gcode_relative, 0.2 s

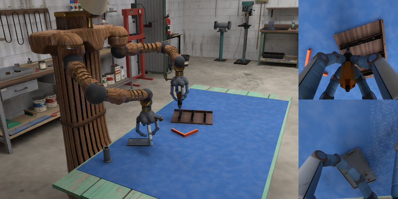R 507 -81 52, 0 0 -100, -77 -64 0, 5, tips 0 -12 163, 144 0 160, 0 13 163, -146 0 158. L 541 346 178, 3 -1 -100, -71 71 -2, 24, tips 0 21 179, 22 0 178, 0 -24 179, -21 0 178. Base. Camera 1338 -1448 866, -48 81 -33, 87 50 -3

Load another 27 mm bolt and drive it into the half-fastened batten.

T1 G91 G1 X0.0 Y0.0 Z0.0 A0.0 B0.0 C0.0 S5.2
T2 G91 G1 X0.0 Y0.0 Z0.0 A0.0 B0.0 C0.0 S9.6
